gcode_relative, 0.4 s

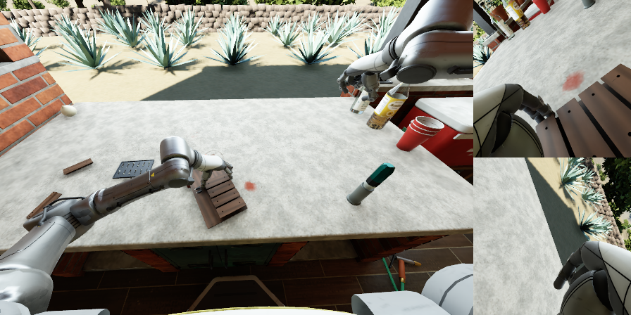R 619 -410 317, 17 -39 -91, 91 42 0, 30, tips 14 19 122, 16 83 124, 7 47 80, -11 44 71. L 513 58 24, 3 0 -100, -45 89 -1, 98, tips 9 8 133, 26 -107 136, 7 -107 136, -11 -46 60. Base. Camera 135 -5 548, 69 -3 -72, -4 -100 0

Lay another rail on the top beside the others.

T2 G91 G1 X-0.1 Y-0.3 Z-0.1 A0.0 B0.0 C0.0 S101.4
T2 M100 (thumb) 2.5 13.6 -2.0
T2 M100 (index) 1.1 -7.2 -1.6
T2 M100 (middle) 0.9 -7.5 -0.7
